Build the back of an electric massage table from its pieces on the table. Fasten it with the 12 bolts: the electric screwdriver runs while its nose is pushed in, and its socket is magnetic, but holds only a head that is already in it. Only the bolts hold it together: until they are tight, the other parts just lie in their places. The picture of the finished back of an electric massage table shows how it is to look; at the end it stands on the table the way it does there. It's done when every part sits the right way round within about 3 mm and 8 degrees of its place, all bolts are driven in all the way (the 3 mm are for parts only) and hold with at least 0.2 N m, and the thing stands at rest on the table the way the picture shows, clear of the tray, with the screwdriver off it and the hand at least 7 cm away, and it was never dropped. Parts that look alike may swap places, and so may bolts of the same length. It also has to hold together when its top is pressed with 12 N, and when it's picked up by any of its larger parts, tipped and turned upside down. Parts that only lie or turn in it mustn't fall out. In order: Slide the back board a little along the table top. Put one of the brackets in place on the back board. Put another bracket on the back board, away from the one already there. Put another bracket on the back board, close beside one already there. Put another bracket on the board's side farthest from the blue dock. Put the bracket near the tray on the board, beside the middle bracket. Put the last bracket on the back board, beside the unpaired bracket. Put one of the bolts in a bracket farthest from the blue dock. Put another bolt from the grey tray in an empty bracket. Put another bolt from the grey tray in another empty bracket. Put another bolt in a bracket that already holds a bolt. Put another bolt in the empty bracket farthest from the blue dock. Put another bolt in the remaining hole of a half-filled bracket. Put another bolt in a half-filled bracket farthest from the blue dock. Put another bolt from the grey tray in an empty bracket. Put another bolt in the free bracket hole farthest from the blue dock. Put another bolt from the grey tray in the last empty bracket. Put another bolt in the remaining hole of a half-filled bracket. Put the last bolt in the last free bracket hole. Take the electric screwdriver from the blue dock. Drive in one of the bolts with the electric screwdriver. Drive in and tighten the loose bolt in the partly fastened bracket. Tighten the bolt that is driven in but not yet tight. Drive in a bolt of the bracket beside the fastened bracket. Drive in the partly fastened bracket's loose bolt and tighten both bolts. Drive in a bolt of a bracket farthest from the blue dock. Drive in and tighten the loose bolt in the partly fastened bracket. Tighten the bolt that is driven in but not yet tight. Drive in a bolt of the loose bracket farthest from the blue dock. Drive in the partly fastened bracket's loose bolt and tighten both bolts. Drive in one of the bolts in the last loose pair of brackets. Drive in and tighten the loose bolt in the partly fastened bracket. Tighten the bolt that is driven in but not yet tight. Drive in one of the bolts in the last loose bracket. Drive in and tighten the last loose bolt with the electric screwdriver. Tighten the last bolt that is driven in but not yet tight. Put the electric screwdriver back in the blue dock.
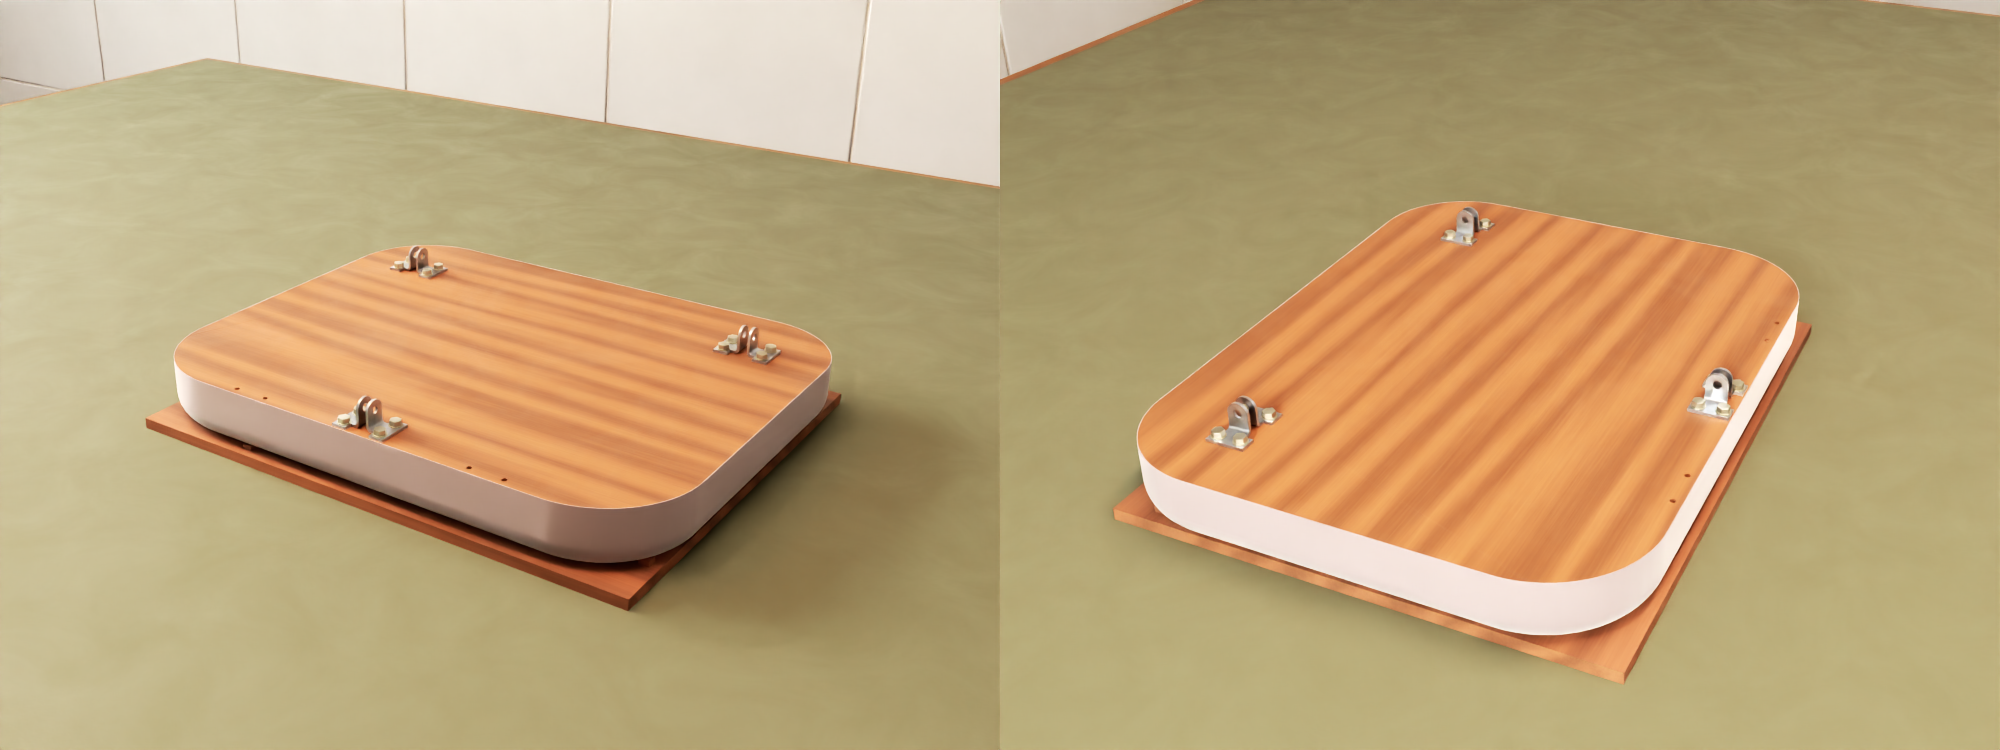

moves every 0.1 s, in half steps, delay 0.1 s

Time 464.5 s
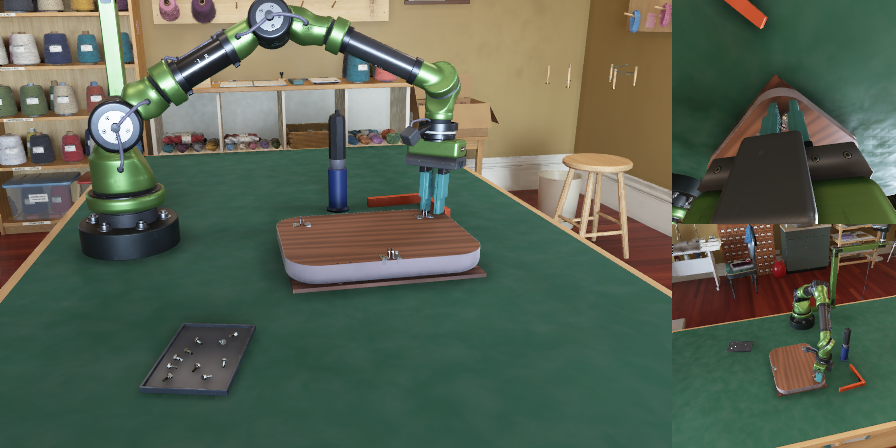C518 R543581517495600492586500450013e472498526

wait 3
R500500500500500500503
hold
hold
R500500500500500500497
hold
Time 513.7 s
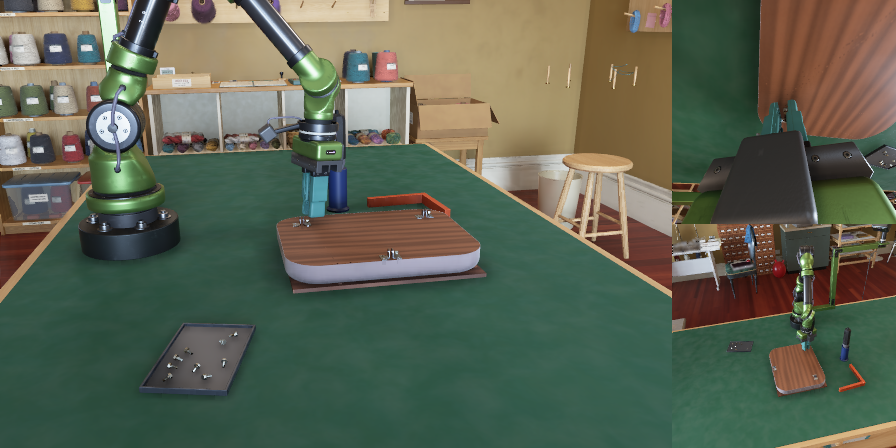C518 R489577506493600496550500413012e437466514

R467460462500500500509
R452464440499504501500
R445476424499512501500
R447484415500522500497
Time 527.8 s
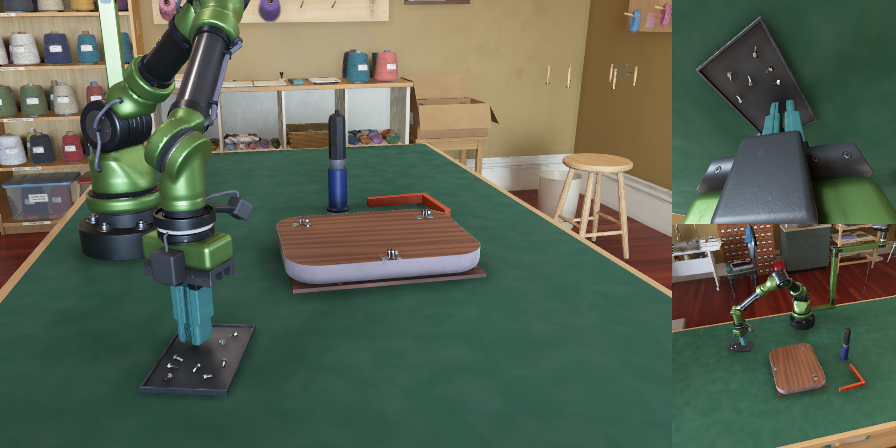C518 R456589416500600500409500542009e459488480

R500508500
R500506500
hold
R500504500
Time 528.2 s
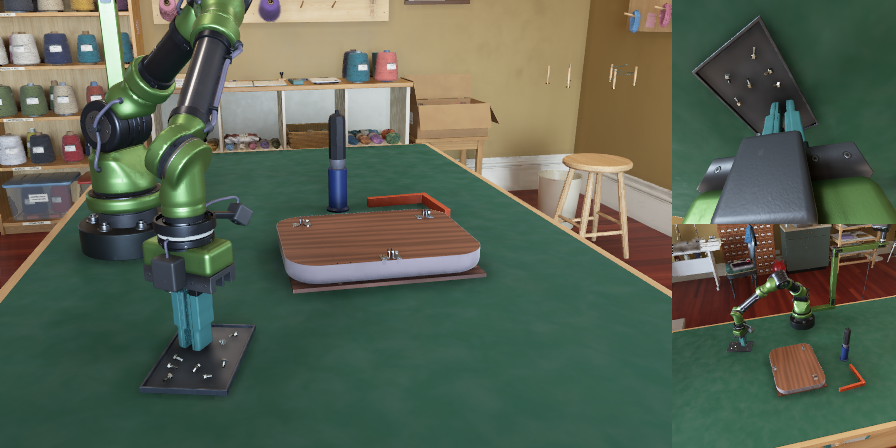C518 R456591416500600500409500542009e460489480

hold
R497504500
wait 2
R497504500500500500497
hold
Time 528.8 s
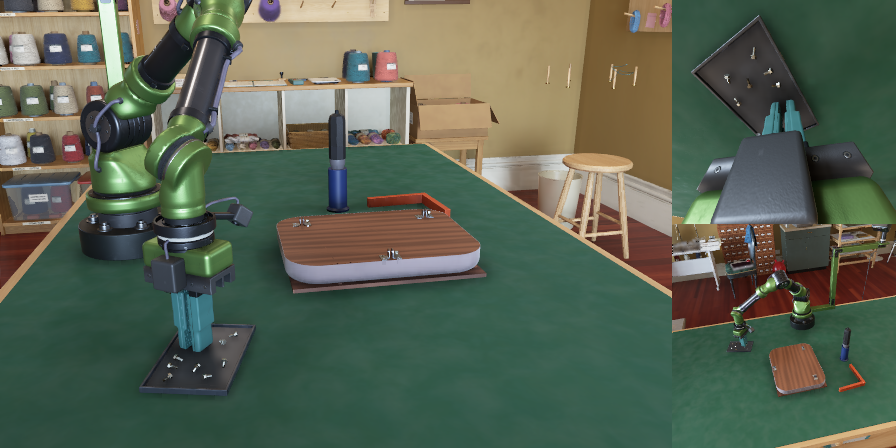C518 R456591416500600500409500542009e460489480

hold
R500504500500500500497
hold
hold
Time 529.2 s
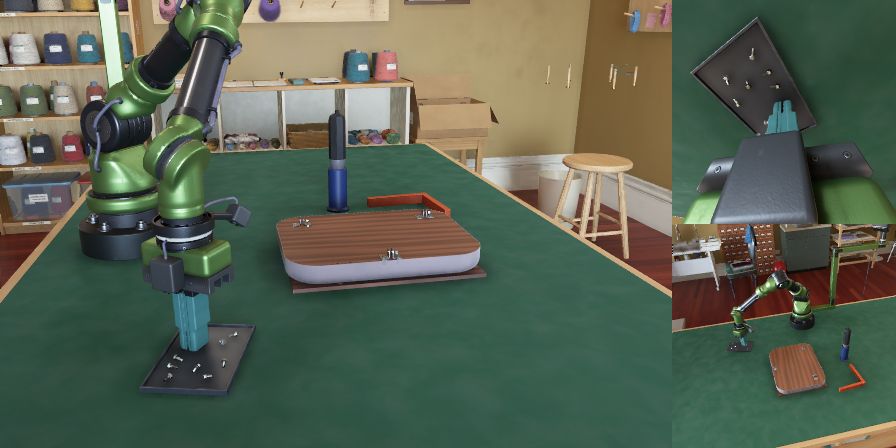C518 R456591416500600500409500543001e459489480

hold
hold
R500504500500500500505
hold
hold
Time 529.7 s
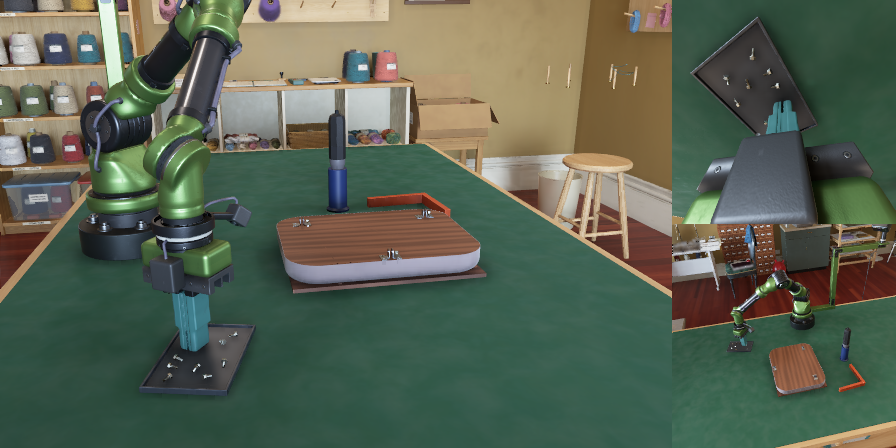C518 R456591416500600500409500543002e459489480

hold
hold
R500504500500500500505
hold
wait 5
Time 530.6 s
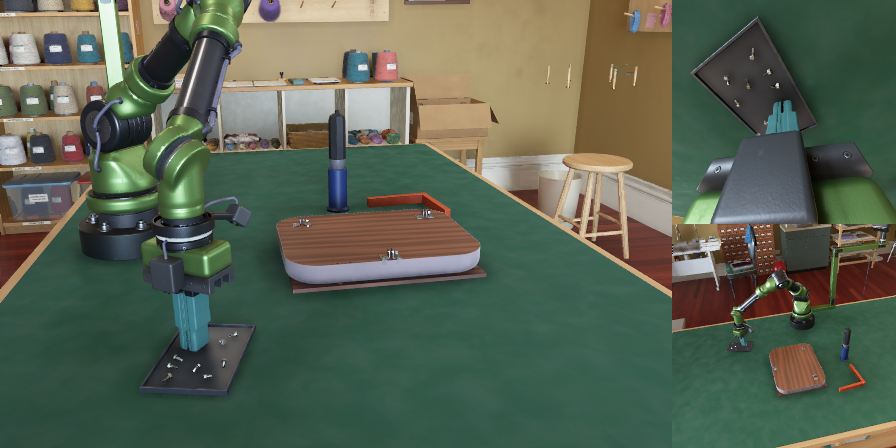C518 R456591416500600500410500543002e459489480

hold
hold
hold
hold
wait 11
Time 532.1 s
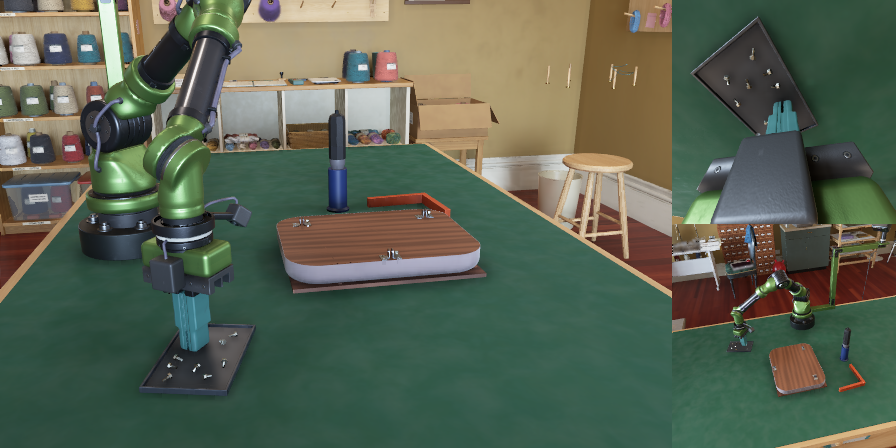C518 R456591416500600500410500543002e459489480

hold
hold
hold
hold
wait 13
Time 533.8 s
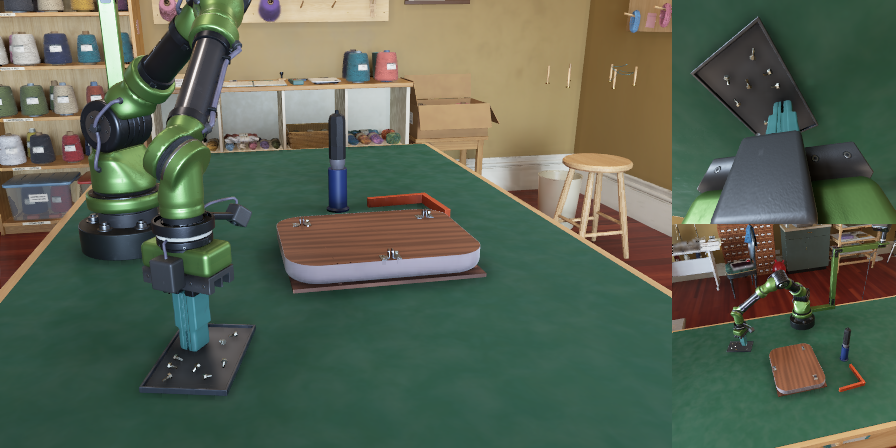C518 R456591416500600500410500543002e459489480

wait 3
R500500500
R500490500
R506474503500492500500
R515462508500480500500
R526458516500464500500
R541456521500446500500
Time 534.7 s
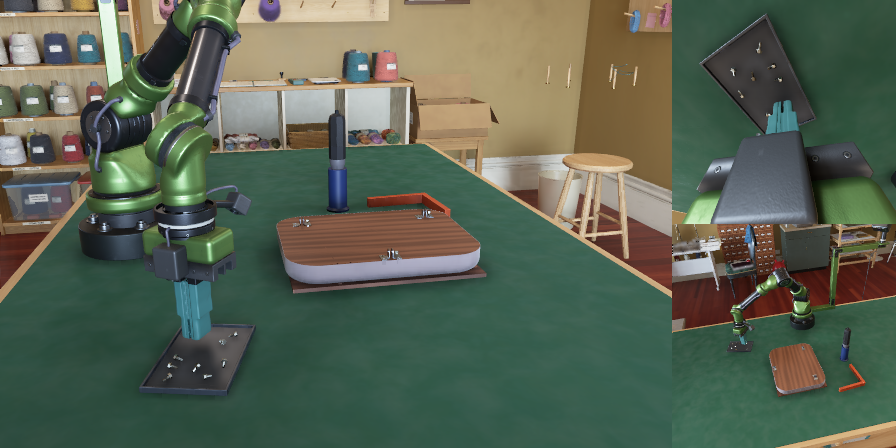C518 R458585417500600500406500533002e457484483

R552458528500434500500
R560462535501428501500e487476532
R566468540501428501500
R570476544500428500500
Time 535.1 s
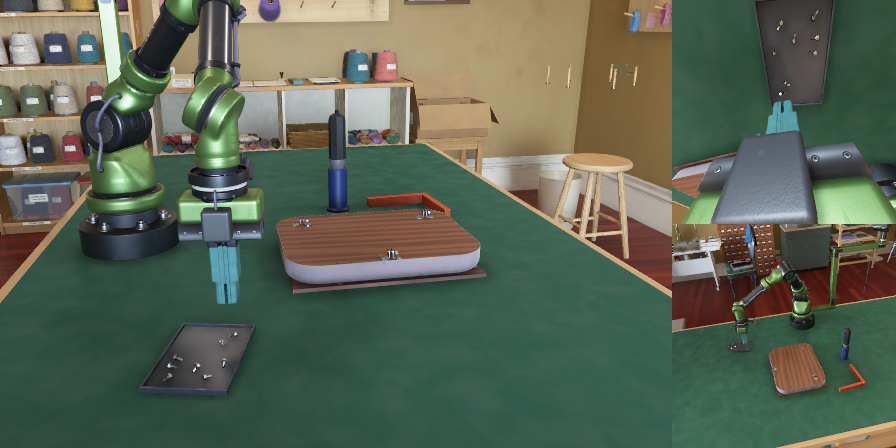C518 R469577424500600500401500485002e454479490

R575482549500426500500
R576484550500426500500
R575486551500428500500
R574488553501430499500
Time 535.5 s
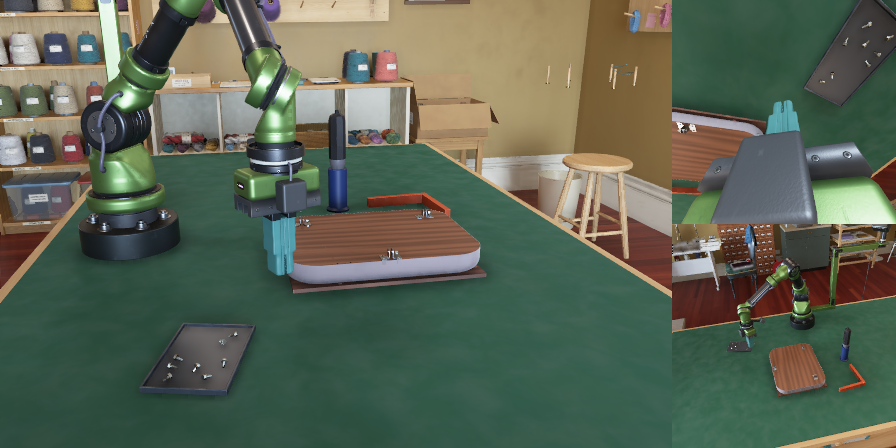C518 R485573434500600500424500435002e453477494

R574490556501430499500
R572490557500428500500
R571492559500428500500
R568494559500428500500
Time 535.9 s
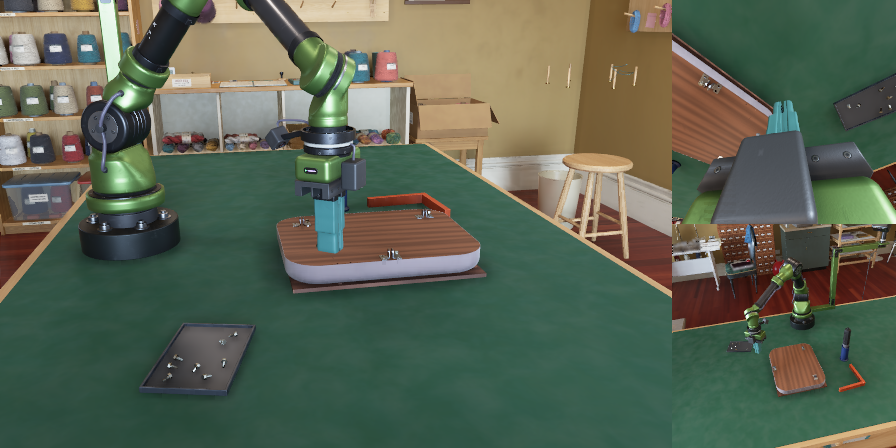C518 R501570446500600500468500405002e454477497

R567498557500428500500
R567502557500428500500
R567504557500428500500
R565504559501428499500e526520510
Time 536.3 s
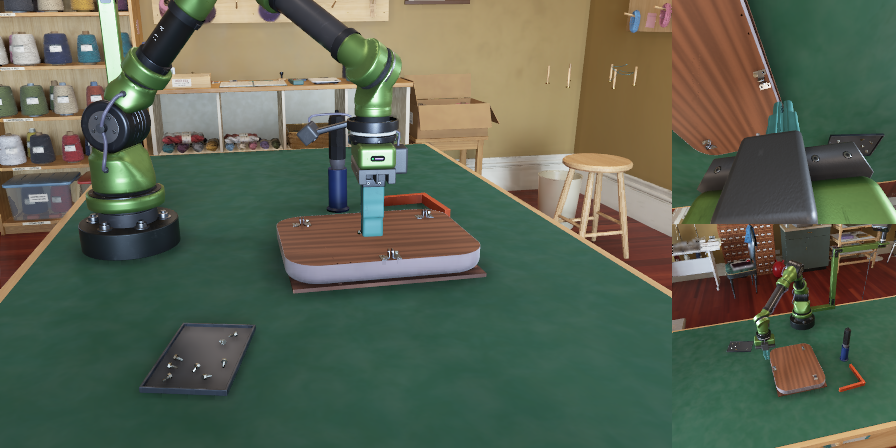C518 R515570459500600500521500402002e458480498

R562508556501426499500
R557512554500426500500
R551516548500430500500
R542520543500434500500
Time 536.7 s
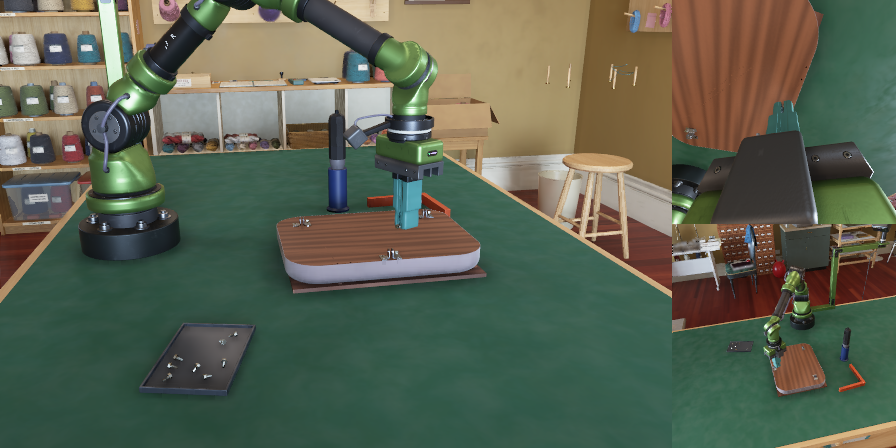C518 R528572470500600500569500427002e464485499

R536520535500440497500
R530520527500448497500
R521520519500458500500
R513520512500468500500
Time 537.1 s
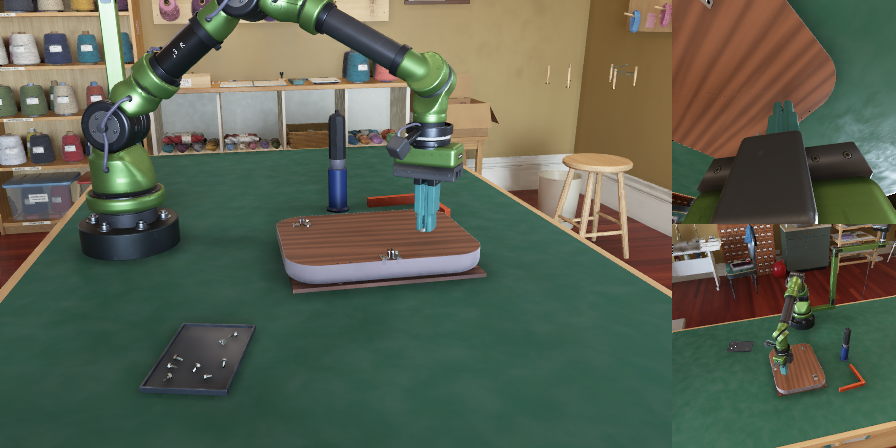C518 R535576477500600500593500462002e467490499

R506520505500482500500
R501518501500492500500
R500516500
R497512500
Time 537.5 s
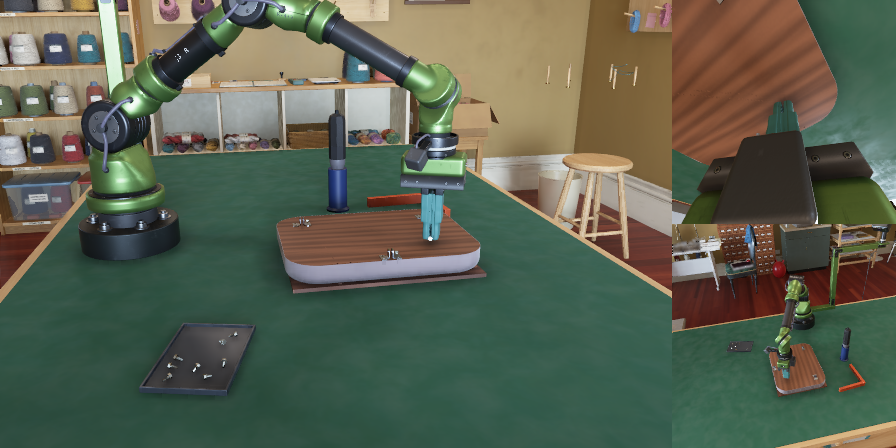C518 R537581479500600500597500474002e469491498

R499508499
hold
hold
hold
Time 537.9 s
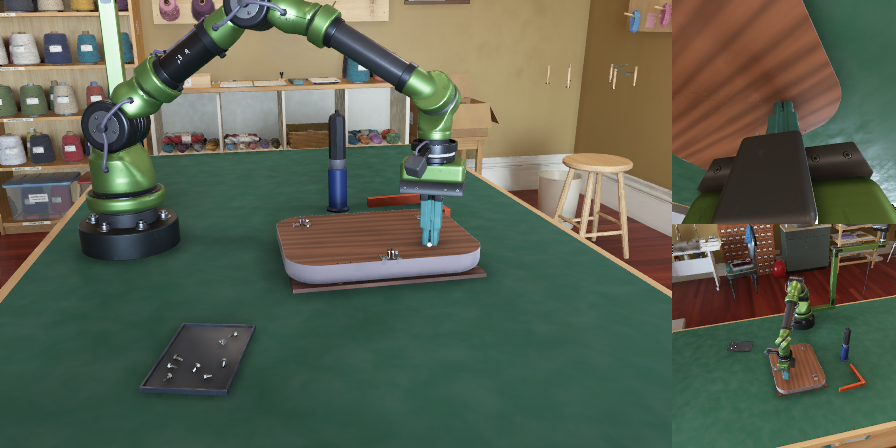C518 R536582478500600500596500474002e469492498

hold
hold
R500500500500500500514
R500500500500500500512
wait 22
R500496500507500498500
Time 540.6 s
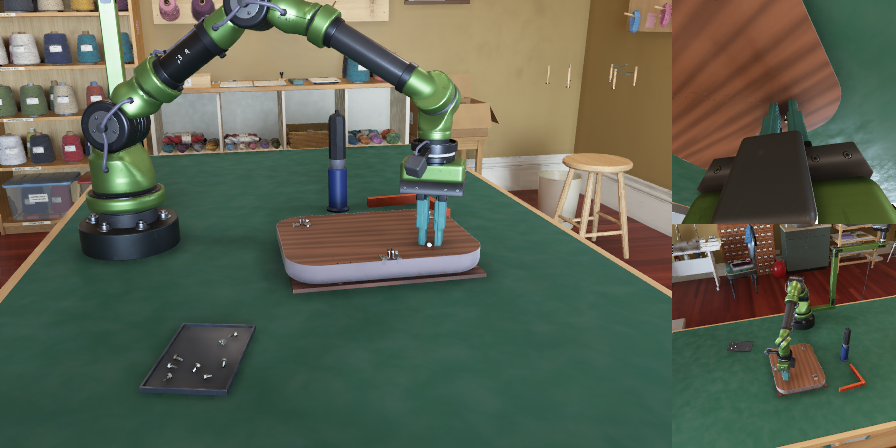C518 R536582478500600500596500474014e469492498

R500490500518500495500
R500488497531500493500
R499488499542500489500
R498490496553500486500
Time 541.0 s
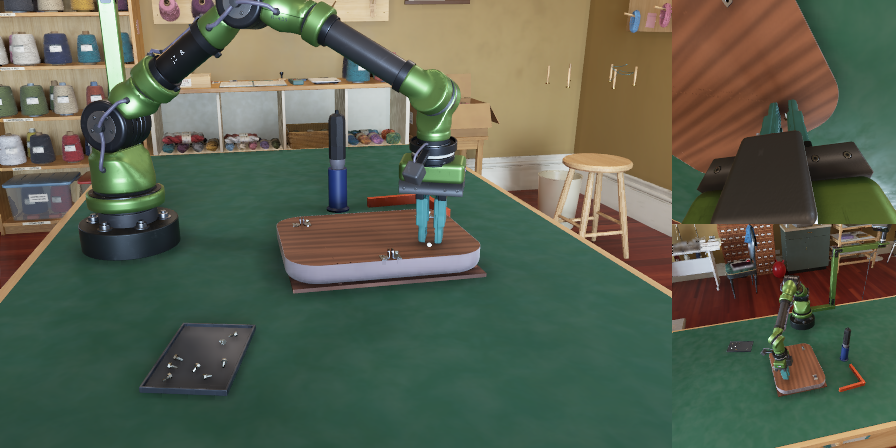C518 R536580478505598521596500474014e466492489

R500490494560500484500
R500492494563500484500
R498494496564500482500
R497494494559500483500
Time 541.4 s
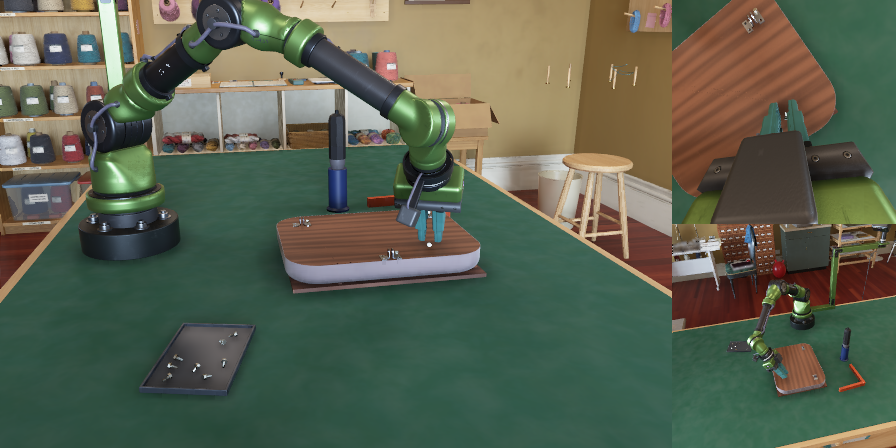C518 R536578477516577561597501474014e463500471

R497496492554500484500
R497496492547500486500
R497500492542500489500
R498502496534500493500
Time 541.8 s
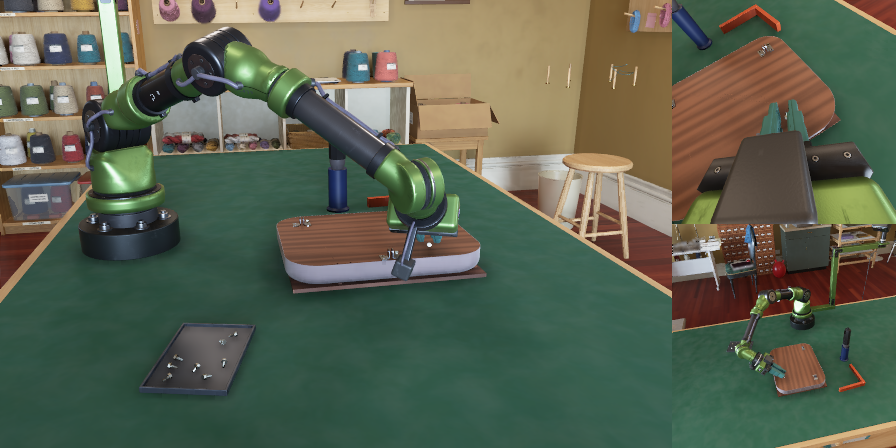C518 R536577475523549584597500474014e461514459

R500506497527500494500
R501508499518500495500
R500508500
R500506500
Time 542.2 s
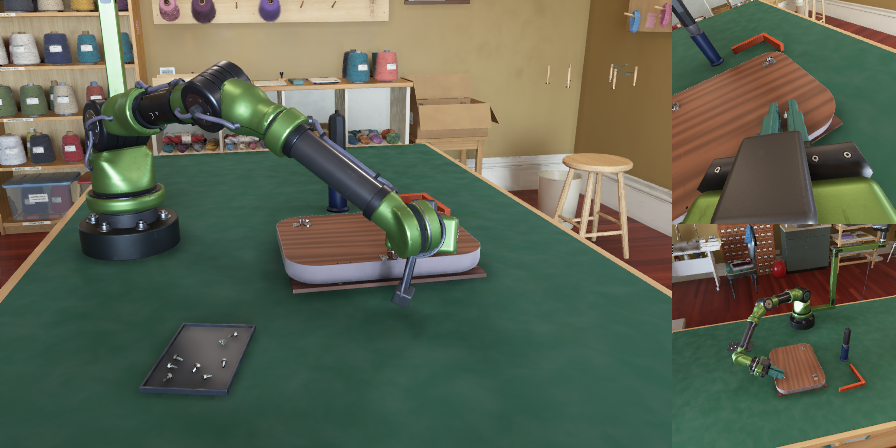C518 R536578475524536590597500474014e461522456

hold
hold
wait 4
R499498501
hold
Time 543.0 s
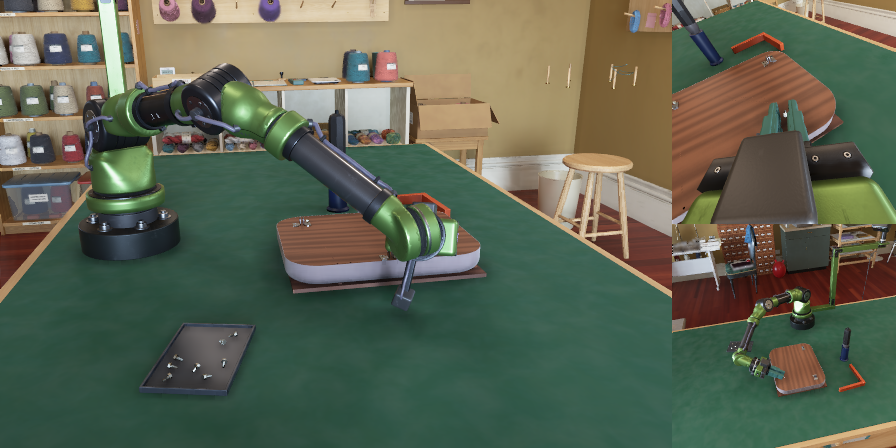C518 R535579475524536590597500474014e461522456

R500498500
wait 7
R500500500500500500496
hold
hold
hold
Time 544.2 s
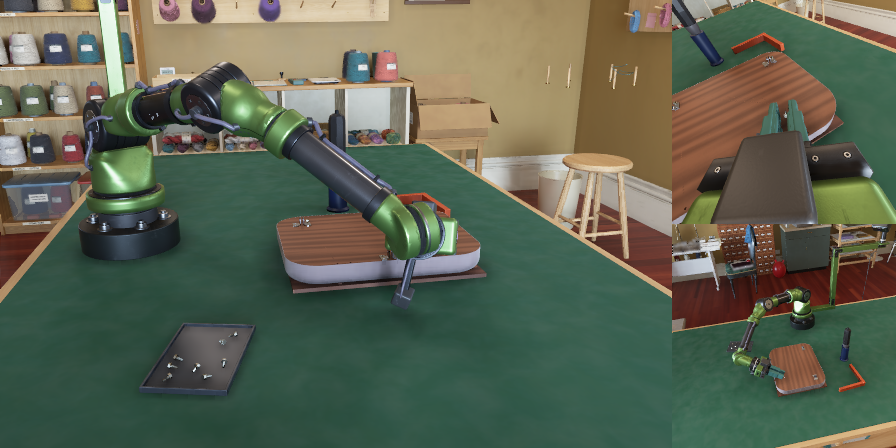C518 R535579475524536590597500474012e461522456

R500500500500500500497
hold
R500500500500500500497
hold
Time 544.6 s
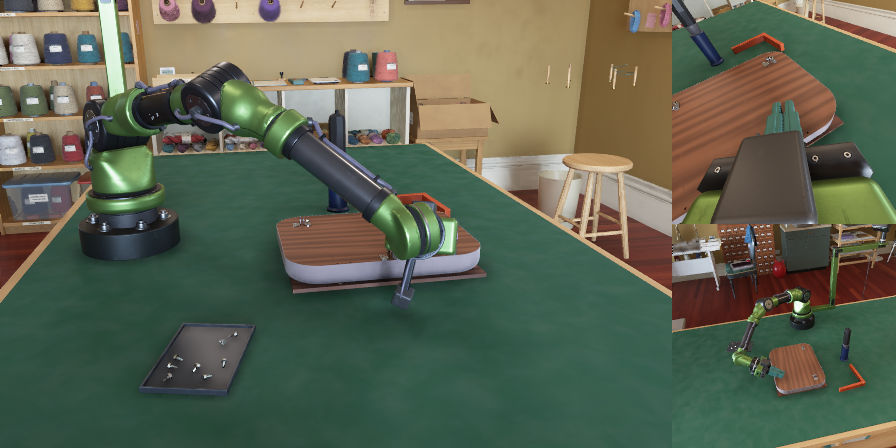C518 R535579475524536590597500474005e461522456

hold
R500500500500500500505
hold
hold
hold
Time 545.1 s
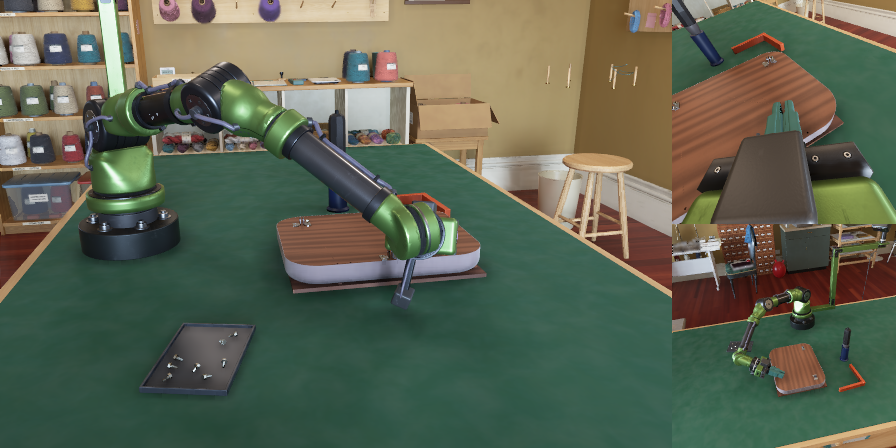C518 R535578475524536590597500474005e461522456

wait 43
R500492500
R499484501500502500500
R497470503493508502500
R495460506485514505500e480412519
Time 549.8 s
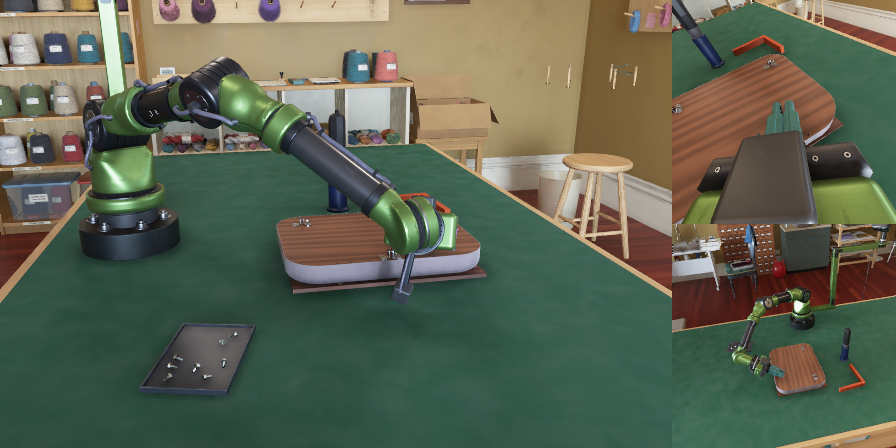C518 R535575475526538589596500472005e459517456

R488450511471524511500
R481444518461534516500
R473446524456542522500
R466454531455546529500
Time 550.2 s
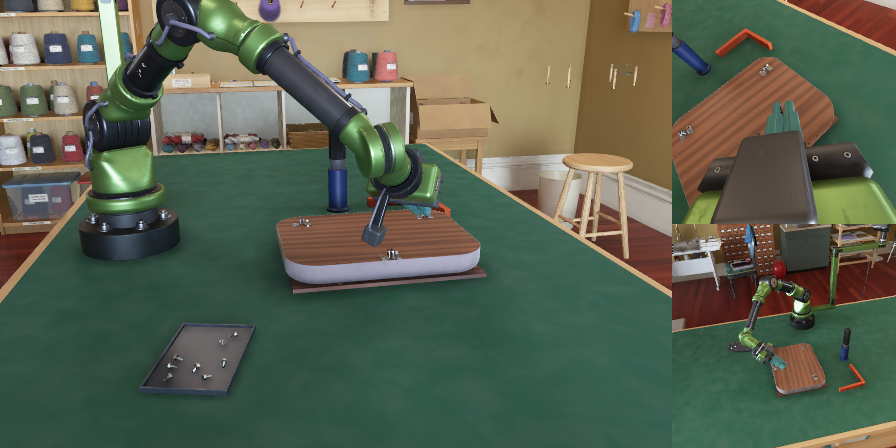C518 R531564479539562568586501449005e450487470

R462462533456548533500
R459468533459550536500
R456474531465552539500
R456478531470552540500
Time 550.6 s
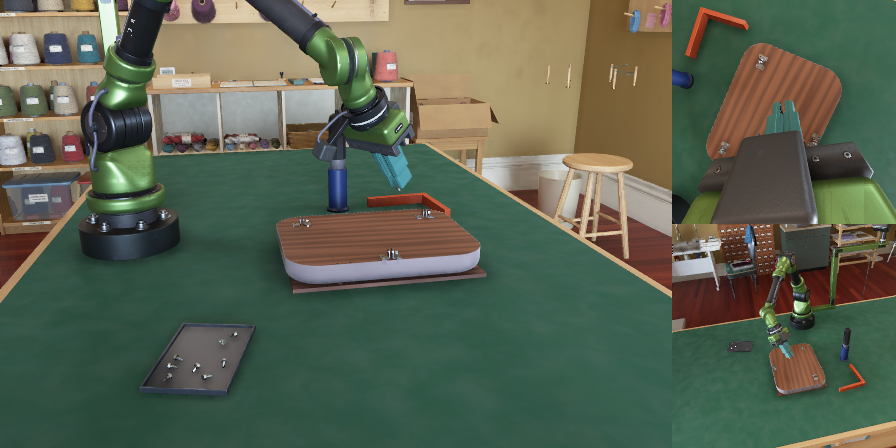C518 R523557486538587531562501421005e439468495

R455486529474554541500
R455494529478556545500
R452500527484560545500
R448504525489562542500
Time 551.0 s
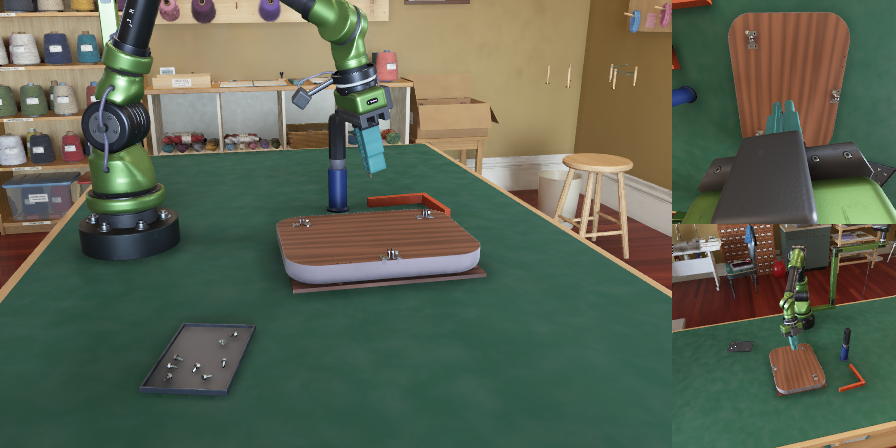C518 R513555492515599504524500403005e435465507

R443514527496564537500
R441524527500566533500
R439536523503566524500
R441546517503566511500
